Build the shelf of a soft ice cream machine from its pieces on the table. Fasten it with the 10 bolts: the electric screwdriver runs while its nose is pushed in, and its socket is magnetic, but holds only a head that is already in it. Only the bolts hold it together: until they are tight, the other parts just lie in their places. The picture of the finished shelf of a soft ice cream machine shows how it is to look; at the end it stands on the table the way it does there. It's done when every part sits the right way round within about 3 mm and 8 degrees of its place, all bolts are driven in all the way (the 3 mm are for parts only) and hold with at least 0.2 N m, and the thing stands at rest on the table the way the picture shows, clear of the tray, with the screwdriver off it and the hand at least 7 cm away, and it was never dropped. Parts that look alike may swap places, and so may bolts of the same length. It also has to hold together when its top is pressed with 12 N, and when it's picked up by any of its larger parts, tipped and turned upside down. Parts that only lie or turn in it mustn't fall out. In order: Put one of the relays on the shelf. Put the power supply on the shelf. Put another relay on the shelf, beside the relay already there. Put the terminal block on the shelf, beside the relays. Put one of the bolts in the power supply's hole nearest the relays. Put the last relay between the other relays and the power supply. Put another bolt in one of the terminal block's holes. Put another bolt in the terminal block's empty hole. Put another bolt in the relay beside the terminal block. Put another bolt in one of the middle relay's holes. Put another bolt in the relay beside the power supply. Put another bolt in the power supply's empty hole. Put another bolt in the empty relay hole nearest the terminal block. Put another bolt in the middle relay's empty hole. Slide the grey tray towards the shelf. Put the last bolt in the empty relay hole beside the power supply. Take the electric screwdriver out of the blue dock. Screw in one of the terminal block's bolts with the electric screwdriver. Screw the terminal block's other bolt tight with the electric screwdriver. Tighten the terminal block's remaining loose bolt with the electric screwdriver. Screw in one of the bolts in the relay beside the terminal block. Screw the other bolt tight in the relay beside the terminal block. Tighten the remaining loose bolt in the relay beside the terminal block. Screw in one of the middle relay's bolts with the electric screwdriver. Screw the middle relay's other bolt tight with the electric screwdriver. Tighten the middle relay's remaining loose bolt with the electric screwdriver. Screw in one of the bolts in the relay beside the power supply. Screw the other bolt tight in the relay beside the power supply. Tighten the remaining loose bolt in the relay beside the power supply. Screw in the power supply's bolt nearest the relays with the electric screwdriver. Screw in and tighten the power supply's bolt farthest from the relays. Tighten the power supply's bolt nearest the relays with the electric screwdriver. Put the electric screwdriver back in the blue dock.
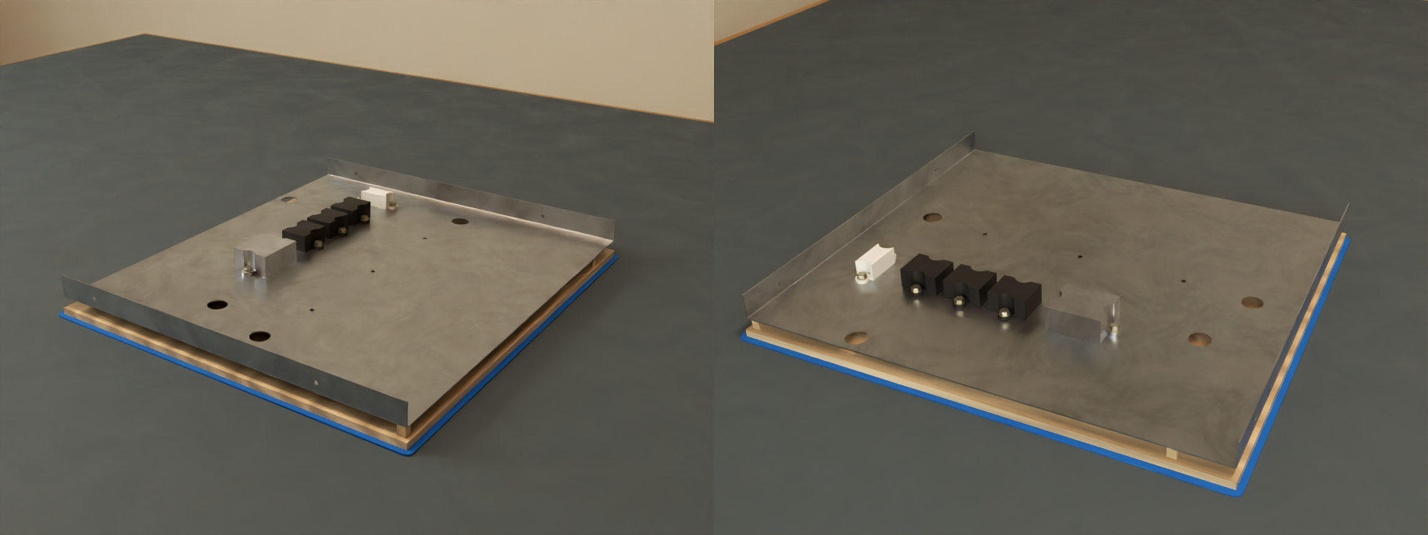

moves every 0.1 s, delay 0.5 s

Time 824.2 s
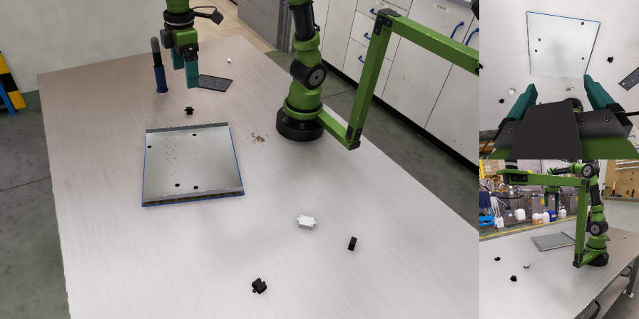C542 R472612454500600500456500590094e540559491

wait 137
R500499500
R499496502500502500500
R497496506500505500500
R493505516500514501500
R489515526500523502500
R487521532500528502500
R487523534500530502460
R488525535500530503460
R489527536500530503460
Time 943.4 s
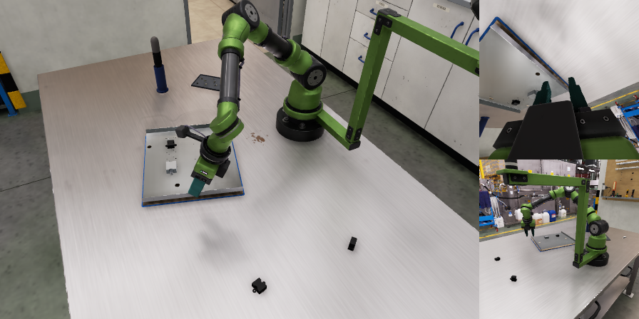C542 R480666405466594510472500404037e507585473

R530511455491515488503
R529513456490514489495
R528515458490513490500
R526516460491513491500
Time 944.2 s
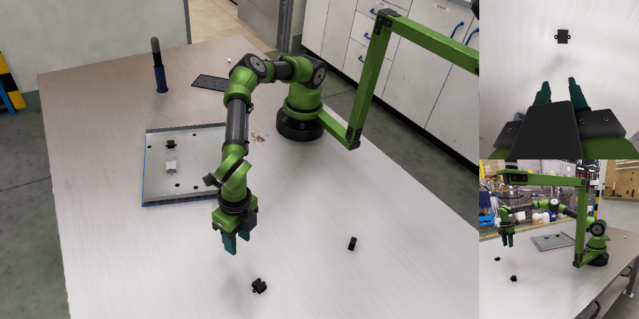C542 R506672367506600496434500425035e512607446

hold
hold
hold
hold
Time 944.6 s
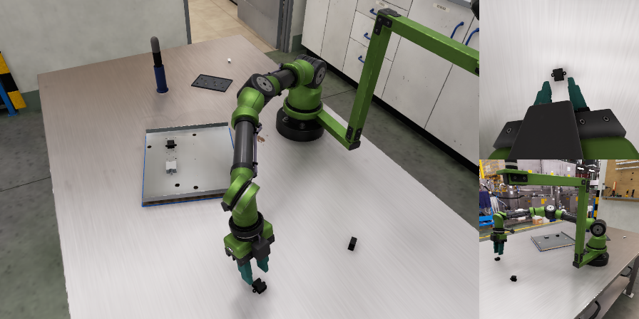C542 R515679353514598484423501436035e517616440

hold
hold
hold
hold
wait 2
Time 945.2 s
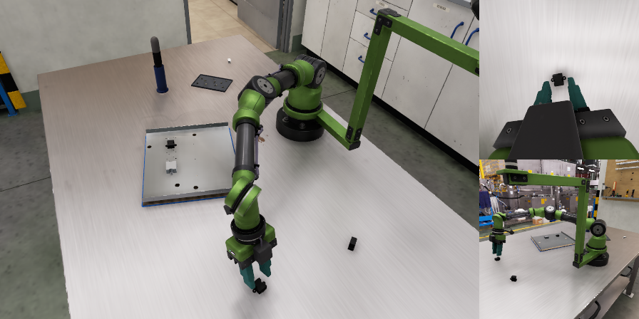C542 R516679352515597482422500437035e517617439

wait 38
R501504500
R502508500
R502512500e497509500
R501514500500501499500
R501512500
R500508500500500500500
R500504500
hold
hold
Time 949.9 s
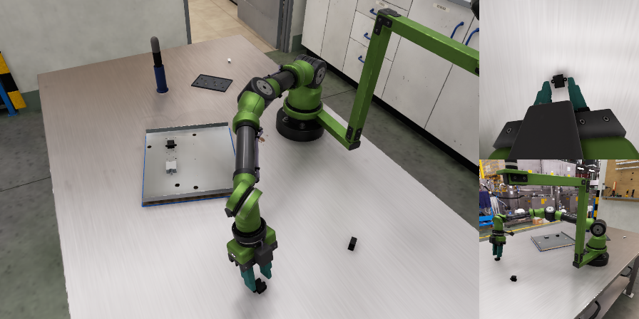C542 R516681352515597482422500437035e516618439

R499500500500500500493
hold
hold
hold
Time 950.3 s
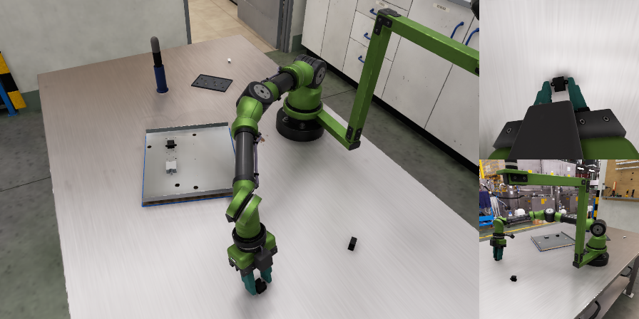C542 R517686352515597482422501438035e515621439

hold
R500500500500500500493
hold
R500500500500500500493
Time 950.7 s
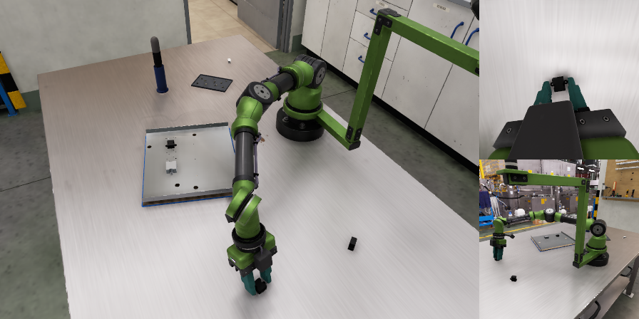C542 R517686352515597482422500438035e515621439

hold
R500500500500500500493
hold
hold
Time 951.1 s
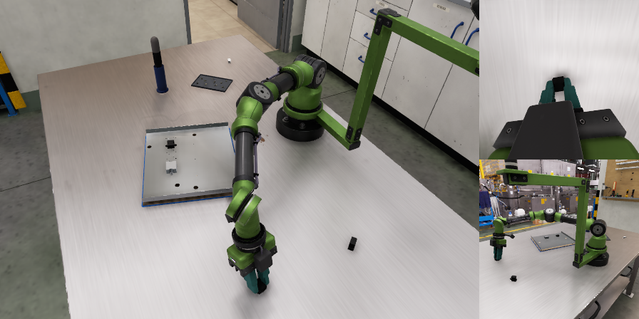C542 R517686352515597482422501438022e516621439

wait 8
R500499500
R501494501
R502490506
R504489519
R507491532
R510494542
R511498547
R511504548e478482537
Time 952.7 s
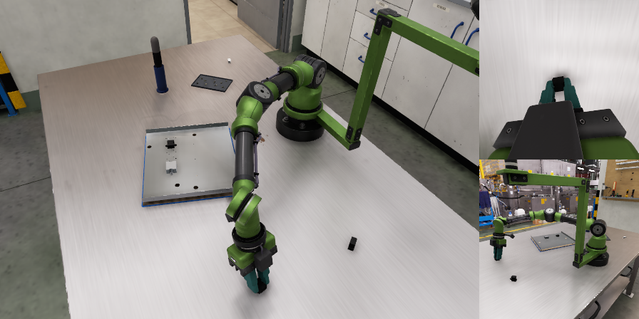C542 R517685352515597482422501438022e515620439

R510507545
R509508538
R507508529
R504508516
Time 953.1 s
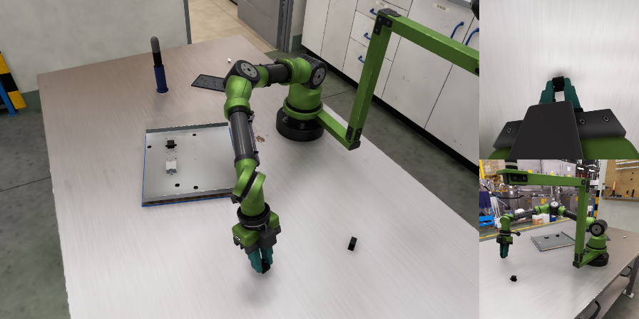C542 R520681364515597481422500438022e506610451

R502506506
R501504502
hold
hold
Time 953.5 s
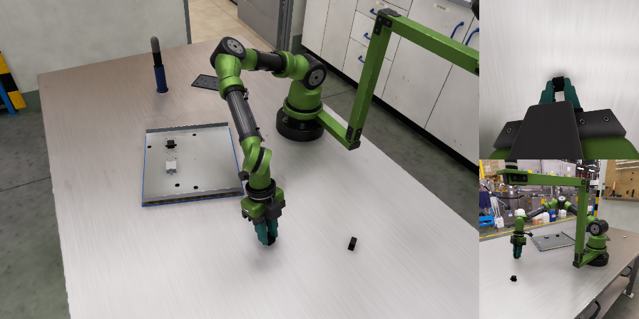C542 R524683383515597481422500438022e498603466

hold
hold
hold
hold
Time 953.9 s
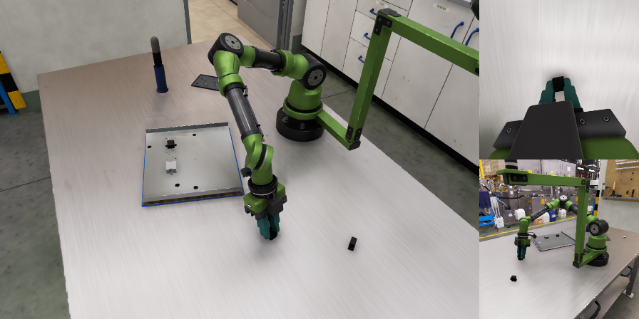C542 R526686387515597482422501438022e497602468

hold
hold
hold
R499501500500500500515
R499501500500500500513
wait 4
R501498500
R501494500501500501500
R500490500503500502500
R500489500508500507500e514490486
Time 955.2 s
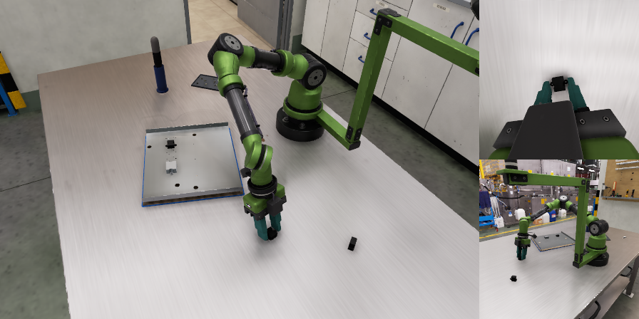C542 R525686387516597482422501438035e497602468

R500489500512500511500
R501490499512500510500
R501493499509500507500
R500497500
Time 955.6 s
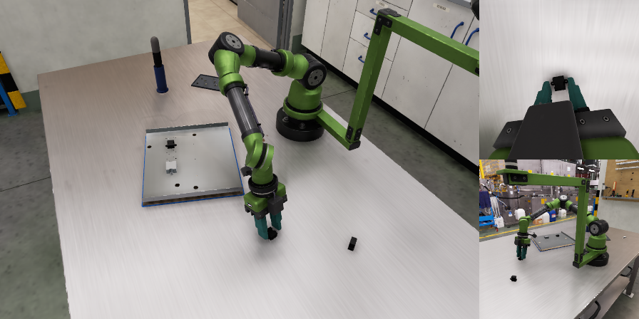C542 R526685387515597483422501438035e498601468

R500499500501500501500
hold
hold
hold
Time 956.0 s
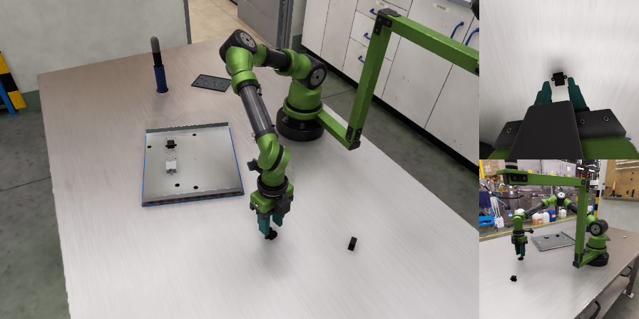C542 R526680387503600497422500438035e505597460

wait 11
R500502500
R500506500
R500511500
R500513500
R500512500
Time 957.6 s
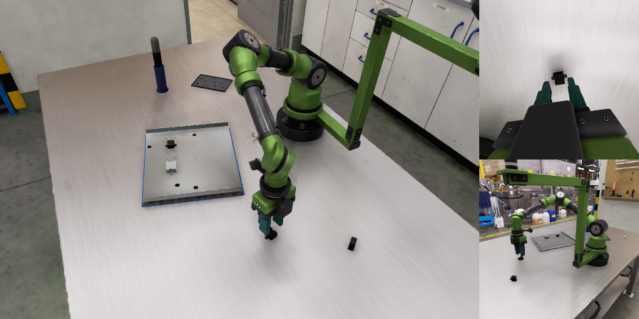C542 R526680387500600501422500438035e508596458

R500510500
R500506500
R500502500
hold
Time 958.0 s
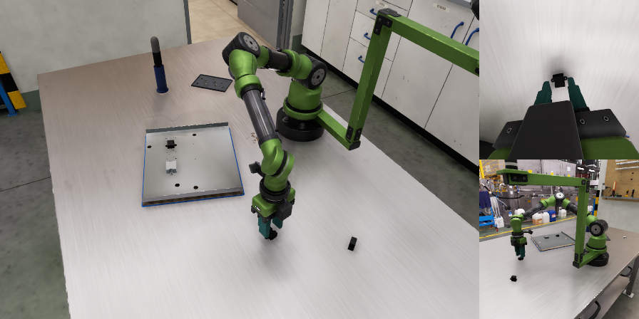C542 R526683387500600501422501438035e507597458

R500500500500500500493
hold
hold
hold
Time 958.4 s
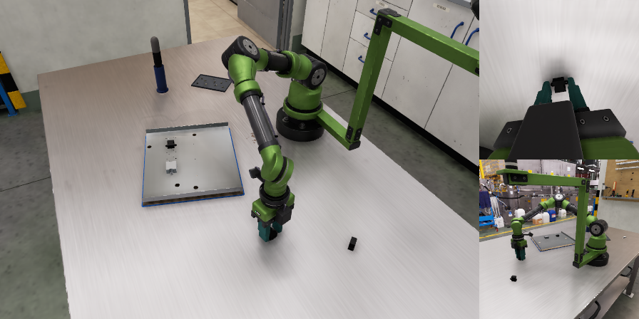C542 R526686387500600501422500438035e507599456

R500500500500500500493
hold
R500500500500500500493
hold
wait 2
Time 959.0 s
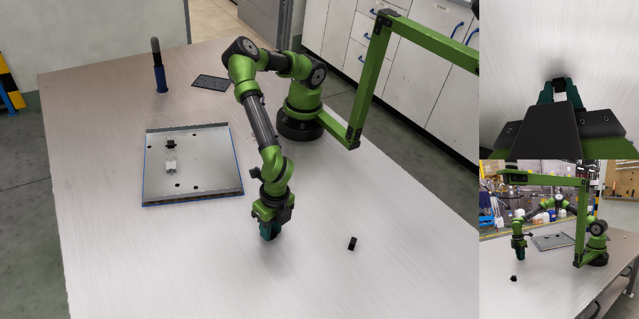C542 R526687387500600501422500438028e507599456

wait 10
R499497501
R498491502
R493485508500502500500
R483482518500504500500e491487522
R474481527500505500500
R469482531501506500500
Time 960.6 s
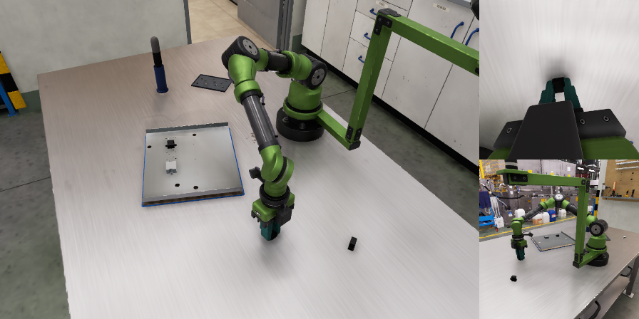C542 R526687387500600501422500438022e507599456

R467484533501507500500
R466487534501507500500e491487537
R466489535500506500500
R466491535500507500500
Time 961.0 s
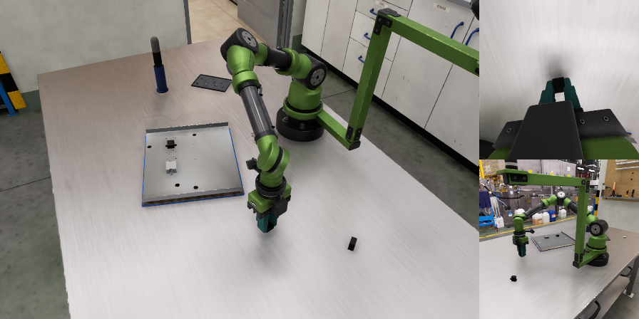C542 R523682390500600500421500439022e505595462

R465493535500507500500
R465495535501507500500e498494533
R465497536501507500500
R465497536500507500500
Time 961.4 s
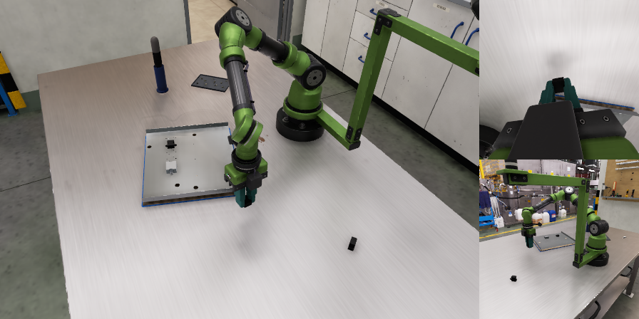C542 R508674405500600500415500448022e502588478

R465498536500507500500
R465500536501507500500e499501526
R464502536501507500500
R464504535500507500500
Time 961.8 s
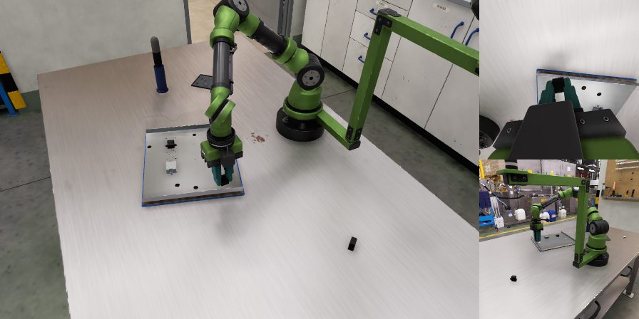C542 R493671421500600500410500457022e500584493

R465506535500507501500
R465509535500507501500e497508519
R466511534500507500500
R468512532500507500500
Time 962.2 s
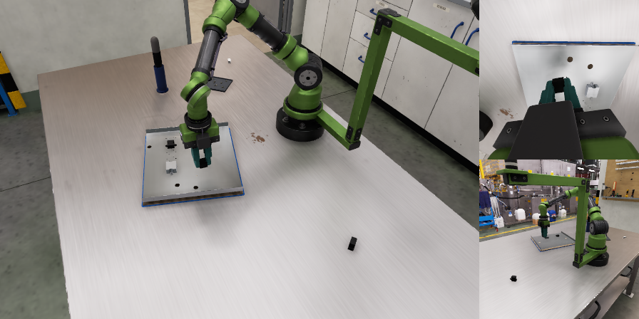C542 R478670437500600500406501467022e501583505

R475513524500505501500
R486513514
R494509507501501500500
hold
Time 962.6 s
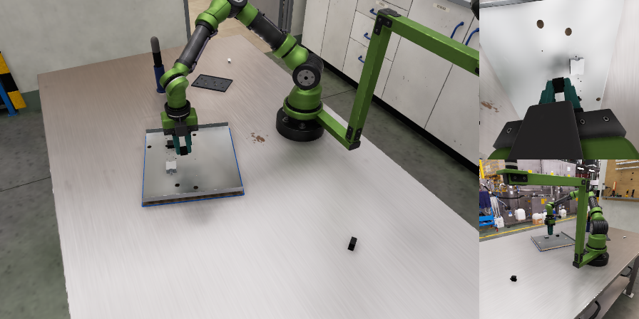C542 R463672453500600500403500477022e500585514

hold
hold
hold
hold
